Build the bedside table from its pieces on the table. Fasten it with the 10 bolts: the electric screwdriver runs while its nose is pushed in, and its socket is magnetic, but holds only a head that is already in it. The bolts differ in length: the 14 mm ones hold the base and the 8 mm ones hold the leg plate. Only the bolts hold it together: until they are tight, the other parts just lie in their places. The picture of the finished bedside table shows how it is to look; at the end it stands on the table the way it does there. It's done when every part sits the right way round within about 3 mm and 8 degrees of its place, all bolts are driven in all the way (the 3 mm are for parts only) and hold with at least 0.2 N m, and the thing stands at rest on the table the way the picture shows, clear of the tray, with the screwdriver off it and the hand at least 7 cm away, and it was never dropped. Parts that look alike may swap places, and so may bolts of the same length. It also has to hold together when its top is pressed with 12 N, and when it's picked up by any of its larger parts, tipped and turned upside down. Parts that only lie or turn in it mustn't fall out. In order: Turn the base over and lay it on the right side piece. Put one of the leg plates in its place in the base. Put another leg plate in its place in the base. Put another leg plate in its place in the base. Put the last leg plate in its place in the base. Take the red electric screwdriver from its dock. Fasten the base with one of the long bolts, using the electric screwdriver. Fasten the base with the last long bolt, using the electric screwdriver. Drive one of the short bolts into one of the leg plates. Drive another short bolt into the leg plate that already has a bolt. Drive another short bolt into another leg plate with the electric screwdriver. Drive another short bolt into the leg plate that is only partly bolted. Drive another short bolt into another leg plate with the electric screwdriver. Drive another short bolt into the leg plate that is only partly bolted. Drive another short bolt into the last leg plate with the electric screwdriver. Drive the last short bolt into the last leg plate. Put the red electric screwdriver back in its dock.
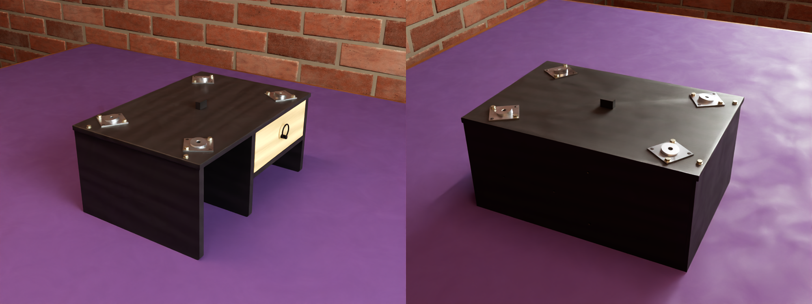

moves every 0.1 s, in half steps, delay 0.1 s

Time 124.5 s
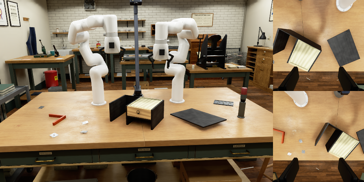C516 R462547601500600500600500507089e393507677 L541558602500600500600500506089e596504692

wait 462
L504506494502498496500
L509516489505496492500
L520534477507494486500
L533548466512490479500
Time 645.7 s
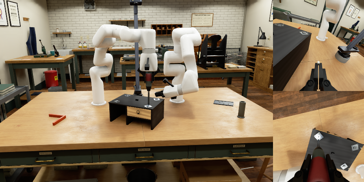C516 R520569561499600499401500514036e448515640 L535609623409527533528480594002e585504662

L479502514494504506500
hold
L498500502500500500500
hold
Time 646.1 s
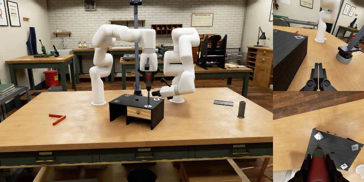C516 R520569561499600499401500514036e448515640 L532609625409525533530483594002e584504662

hold
L500500498
hold
hold
hold
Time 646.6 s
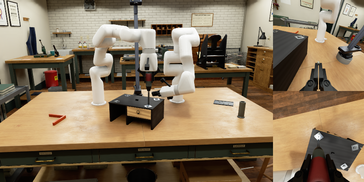C516 R520569561499600499401500514036e448515640 L532609625409525533530483594002e584504662

hold
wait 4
R498514498
R498504498
R498494500
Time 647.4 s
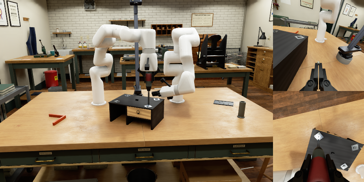C516 R520569561499600499401500514036e448515640 L532609625409525533530483594002e584504662

R500486500
R500478502
R500474506
R502476520
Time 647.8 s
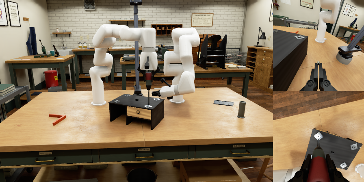C516 R520566561499600499401499514036e449515640 L532609625409525533530483594002e584504662

R505478546
R507472569
R508472585
R505484595
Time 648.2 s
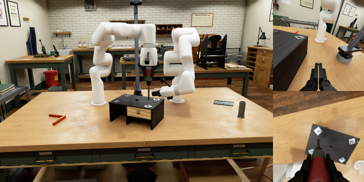C516 R521561570499600498401500514036e446511645 L532609625409525533530483594002e584504662

R507490601
R508492601
R508496603
R508504603
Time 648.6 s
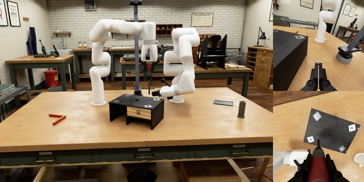C516 R522559592499600498401500514036e437505656 L532609625409525533530483594002e584504662

R511508601
R509510595
R507510591
R506508577
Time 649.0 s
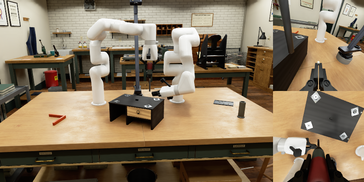C516 R524561614499600498401499514036e430503665 L532609625409525533530483594002e584504662

R504506554
R504502532
hold
R502498504
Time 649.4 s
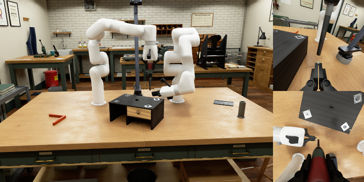C516 R525562627499600498401499514036e427502668 L532609625409525533530483594002e584504662

hold
hold
hold
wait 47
L496498502
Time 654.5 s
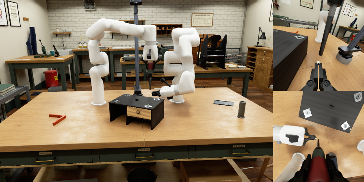C516 R525562627499600498401499514036e427502668 L532609625409525533530483594002e584504662

L490494503498500498500
L488492503498502496500
L488492503498502494500
L492494501
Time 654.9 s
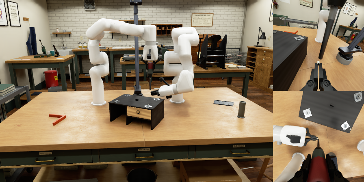C516 R525562627499600498401499514036e427502668 L530608626410527534530483594002e584504664

L496494502
L500494502
L500494502
hold
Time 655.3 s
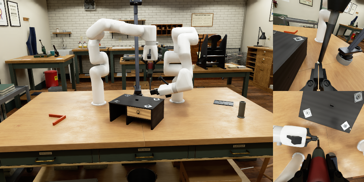C516 R525562627499600498401499514036e427502668 L529606626410529534530483594002e584503667

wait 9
L500498502
L500498504
L500498506
R500500500500494500500 L500496506
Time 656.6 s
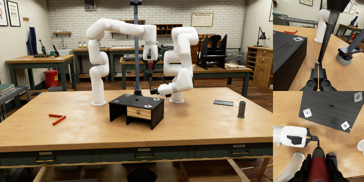C516 R525562627499600498401499514036e427502668 L529606627410529534530483594002e584503669

R500500500500462500500 L500498502492500501500
R500500498500426500500 L498498498486500505500
R500502500500408500500 L498500498486500505500
R500500500500404500500 L498500498488500505500
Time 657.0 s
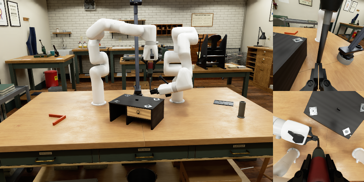C516 R525562627500600499401499484036e427502668 L528606627410529532530489595002e585503670

R500498502500396498500 L498500498488500505500
R502500502500392500500 L500498498488500505500
R502498502498392500500 L500498498
R500500500500390500500
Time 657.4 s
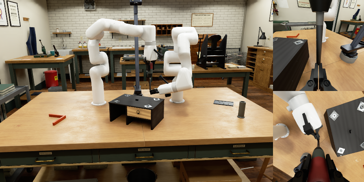C516 R525562627501600499440500420036e426502669 L528606627409529529531499595002e585502671

R498500498502390498500 L498500500500500500500
R500498500500402500500
R500498502498458500500 L500498500
R500498500500512500500
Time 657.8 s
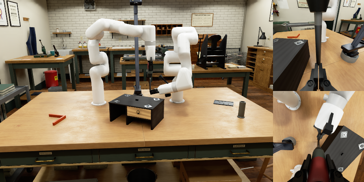C516 R525562627501600500521500402036e426502669 L528606627409529529530500595002e585502671

R500498498500522498500 L500498500
L500498500
hold
hold
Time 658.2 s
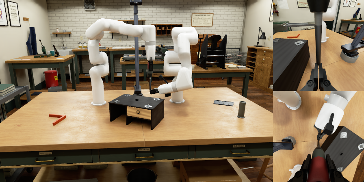C516 R525562627502600500510500401036e426502669 L528605626409529529530500595002e585502672

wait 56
L500500500500500500514
L500500500500500500504
R498496500 L504500498
R496490502 L512500497
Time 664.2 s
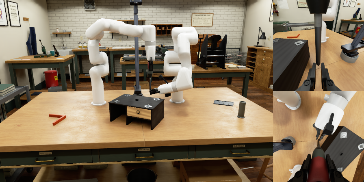C516 R525563627502600500510500401036e426502669 L528605627409529529531500595017e585502672

R482484497 L527502490502498498500
R465484491 L546504481504498496500
R443488484 L560506470509496489500
R423500480 L569508459517492481500
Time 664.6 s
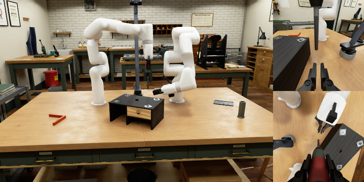C516 R519560626503600499510499401036e423502671 L536606624409531528529497596010e586503670

R414504475e442504526 L578512450524490474500
R414502472 L584516452526488468500
R414502473 L590516453529484466500
R413502477 L594514455529482466500
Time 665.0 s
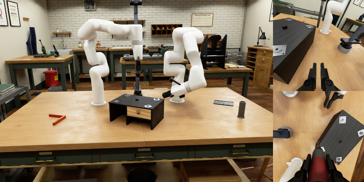C516 R501561620503600500510499401036e411503676 L553609613414544527517475595010e587503666

R423506486 L593514463527482466500
R442508496 L592514471524480468500
R462510499 L598516475524478468500
R482508499 L600516481524478470500
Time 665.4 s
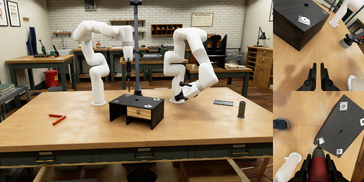C516 R486563618503600500510499401036e401505683 L574612606423559525494454589010e589504662

R492506499 L603516488522478468500e503506482
L602516498520476467500
L598514503518476469500
L600516509518474469500
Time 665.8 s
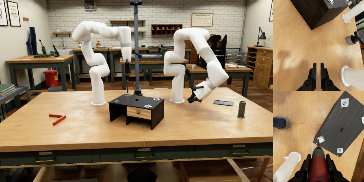C516 R484564618502600500510499401036e399506684 L599616604435573523463444575010e591506659

L595516515518474471503
L595514523516472471503
L594514529514472471497
L594514535512472473500
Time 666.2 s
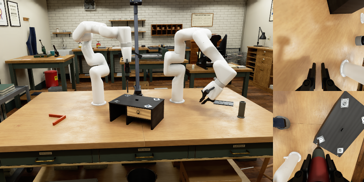C516 R484564618502600500510499401036e399506684 L618619608446582520440446559013e593506659

L591514543512470473500
L587514549510470473500
L582514552508470473500
L582514562508468473500
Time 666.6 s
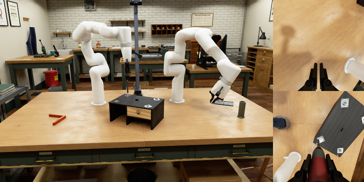C516 R484564618502600500510499401036e399506684 L637622617459590517419456538006e595505661

L575512568508468475500
L573512572506468474500
L567514573504468474500
L560514577502468474500
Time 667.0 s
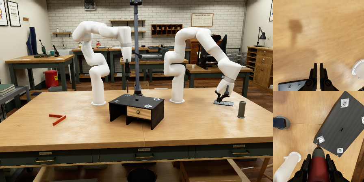C516 R484564618502600500510499401036e399506684 L654625633473595513405471514006e596504667

L556512582502468476500
L550510588500466476500
L542512585500468478500
L538516581499472480500
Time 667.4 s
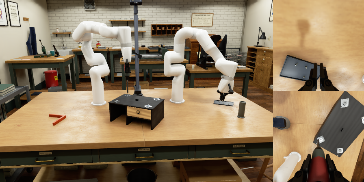C516 R484564618502600500510499401036e399506684 L668628653489599509402490485006e596503678

L529520564499478482500
L521524546499484488500
L510524521498492494500
L503520512500496496500
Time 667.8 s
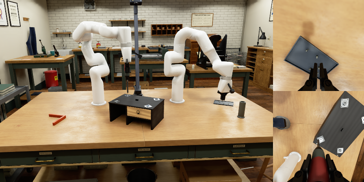C516 R484564618502600500510499401036e399506684 L672632663496600507404498474006e597503679

L502512502
hold
L500502500
hold
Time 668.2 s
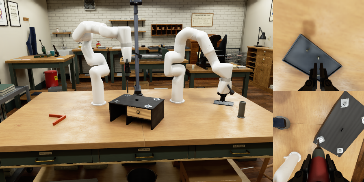C516 R484564618502600500510499401036e399506684 L673634664498600507404500473006e598503675

hold
hold
hold
hold
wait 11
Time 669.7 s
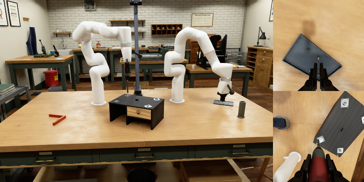C516 R484564618502600500510499401036e399506684 L673634664498600507404500473006e598503675

hold
hold
hold
hold
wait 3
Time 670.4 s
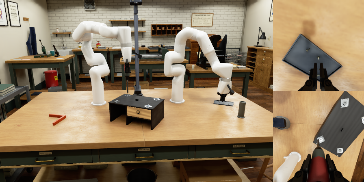C516 R484564618502600500510499401036e399506684 L673634664498600507404500473006e598503675

hold
hold
hold
hold
hold
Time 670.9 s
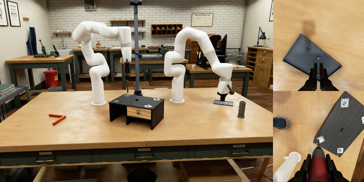C516 R484564618502600500510499401036e399506684 L673634664498600507404500473006e598503675

hold
hold
hold
hold
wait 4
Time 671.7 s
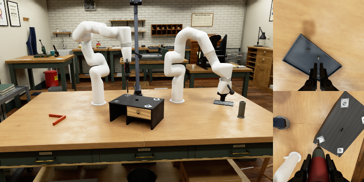C516 R484564618502600500510499401036e399506684 L673634664498600507404500473006e598503675

hold
hold
hold
hold
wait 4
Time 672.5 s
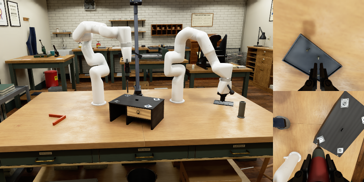C516 R484564618502600500510499401036e399506684 L673634664498600507404500473006e598503675

hold
hold
hold
hold
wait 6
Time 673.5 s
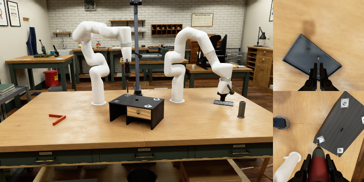C516 R484564618502600500510499401036e399506684 L673634664498600507404500473006e598503675

hold
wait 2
R502500502 L500506500
R504502504 L500516500500502500500
R504506504 L498518500500504500500e509506467
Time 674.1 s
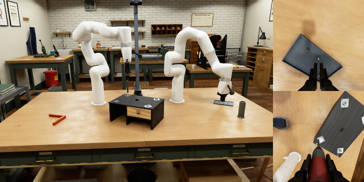C516 R484564618502600500510499401036e399506684 L673635664498600507404500473006e599504674

R504508502 L500516500
R502508502 L500512500
R502504502 L500508500
R498500500 L500506500
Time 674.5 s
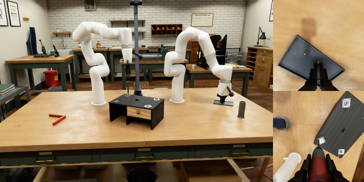C516 R485566619502600500510499401036e400506684 L672638664498600507403500474006e601505667

R496498498 L500506498
L500504496
R502498496500500502500 L503504492
R504498498 L503504490
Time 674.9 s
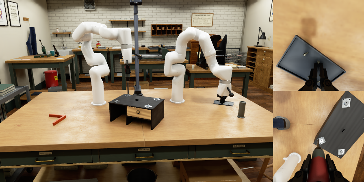C516 R485566618502600500510500401036e400506684 L673639664498600507404500474005e601505666

R504498502 L501504490
R500498504 L501504492
R498498506 L501504492
R496498502
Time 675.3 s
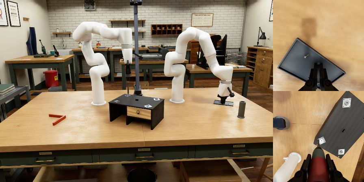C516 R485566619502600499510499401036e399506684 L673639663498600507403500474005e601505666

R494498496 L500504494500500500495
R498500494
R502500494 L498504494
R506500498 L498504496
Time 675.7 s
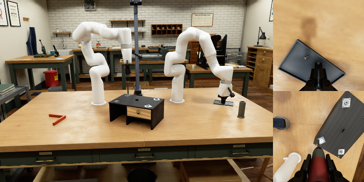C516 R485567618502600500510500401036e400506684 L673639662498600507404500474002e601506665

R506498502
R502498504
R498500502
hold
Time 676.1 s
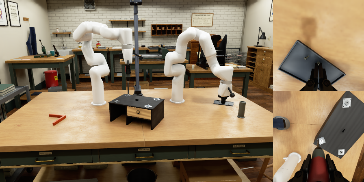C516 R485567619502600500510499401036e400506684 L673639662498600507404500474002e601506665

hold
hold
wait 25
R500500500
R500506500
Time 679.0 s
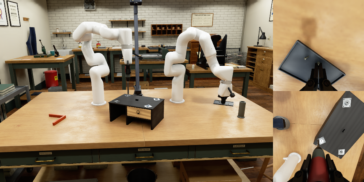C516 R485567618502600500510499401036e400506684 L673639662498600507404500474002e601506665

R500510500
R498514500
R498514500
R498512500
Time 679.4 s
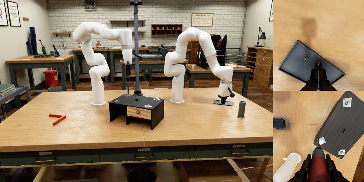C516 R485568618502600500510500401036e400506684 L673639662498600507404500474002e601506665

hold
hold
hold
hold
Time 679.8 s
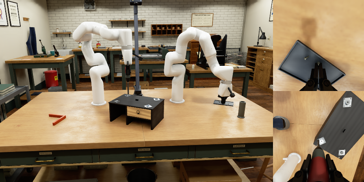C516 R485568618502600500510500401036e400506684 L673639662498600507404500474002e601506665

hold
R498512500
hold
R500512500
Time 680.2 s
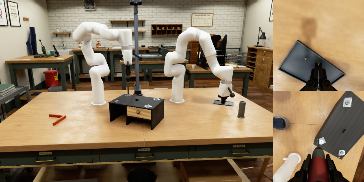C516 R485568618502600500510500401036e400506684 L673639662498600507404500474002e601506665

R500512500
hold
R498512500
L498500500
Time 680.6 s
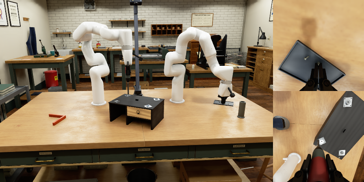C516 R485568618502600500510500401036e400506684 L673639662498600507404500474002e601506665

R498512500 L498492498
L496480494500504502500
R498514500 L492468477500508506500
L481468456501514510500
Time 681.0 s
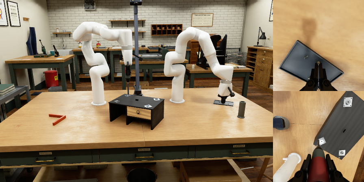C516 R485569618502600500510500401036e400506684 L673636661497600507403499476002e599504670

L469474432503522516500
L456482419504528520500
L449486410504532524500
L442488413502532524500
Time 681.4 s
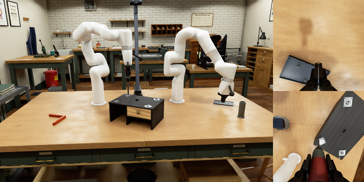C516 R485569618502600500510500401036e400506684 L666631648489599510401489490002e597504671

R498512500 L436486413500532526500
L432486419498530526500
R498512500 L428486422496530528500
L425486428496532528500
